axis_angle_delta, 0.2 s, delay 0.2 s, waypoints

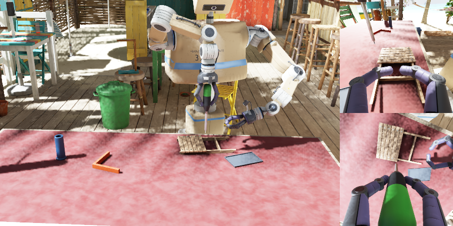R 391 -133 260, 0 0 -100, 0 100 0, 29, tips 0 -23 146, 0 22 146. L 337 -9 114, -15 -93 -34, -99 16 0, 12, tips 0 15 130, 0 -14 131. Base. Camera 1845 -668 828, -90 23 -37, 24 97 0

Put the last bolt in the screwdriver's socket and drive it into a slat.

right position: -0.1 -0.1 -2.6; rotation: 0.97 -0.21 -0.14 0.3; gripper: 1.4; thumb: 0.0 2.2 -0.8; index: 0.0 -3.0 -1.3
left position: -0.3 -1.7 -3.3; gripper: 1.3; thumb: 0.0 0.1 0.0; index: 0.0 0.0 0.0
base: 0.0 0.1 0.0
